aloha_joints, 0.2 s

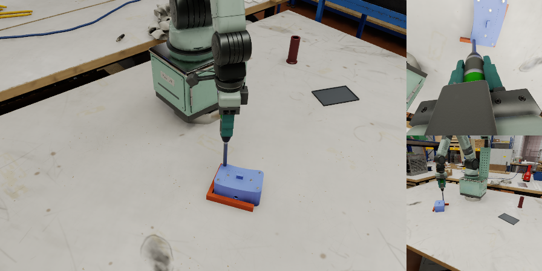R joints 23 23 0 132 -1 25 -75, 322 -168 203, 0 -1 -100, 79 -61 0, 34. Camera 875 -688 816, -59 48 -65, 63 78 0
[0.397, 0.398, -0.003, 2.297, -0.018, 0.444, -1.305, 0.36]

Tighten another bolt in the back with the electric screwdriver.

[0.399, 0.405, -0.002, 2.299, -0.016, 0.437, -1.307, 0.00]
